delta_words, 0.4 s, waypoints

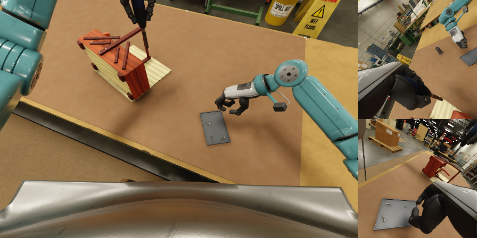R 175 491 284, -9 98 -20, -91 0 41, 4, tips 18 33 107, 18 61 108, 6 43 74. L -105 265 485, 0 100 8, -91 4 -42, 24, tips 20 -17 124, 25 -58 126, 6 -55 126. Base. Camera 1353, 0 89 46, 100 0 0

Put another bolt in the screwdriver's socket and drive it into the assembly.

R left 42 down 46 near 31 tipnear 1 ccw 11 close 1t500500500i500500500m500500500 L right 107 down 9 near 42 cw 17 close 15t500480496i497508497m499512493
